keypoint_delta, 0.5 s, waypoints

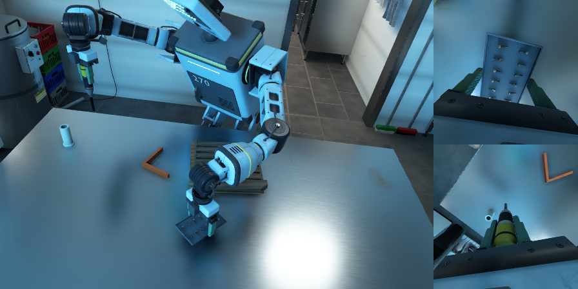R -451 605 1108, 0 100 0, 81 0 -58, 32. L 11 879 675, 0 100 0, 66 0 -75, 96. Base. Camera 937, 5 63 78, 100 -7 0

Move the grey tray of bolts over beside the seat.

R500499501515500489486500510 L453463568487499516515499485 B500500500
